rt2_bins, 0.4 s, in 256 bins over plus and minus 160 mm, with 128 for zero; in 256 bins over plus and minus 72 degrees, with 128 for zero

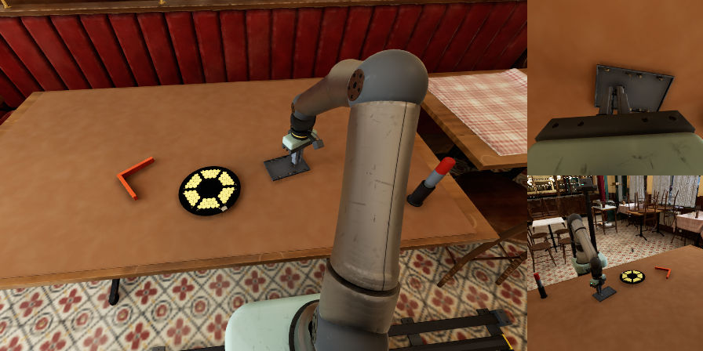R 581 -47 32, 0 0 -100, -47 88 0, 7. Base. Camera 9 141 652, 63 -7 -77, -12 -99 0

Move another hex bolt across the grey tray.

0 113 123 127 128 128 184 238 128 128 128
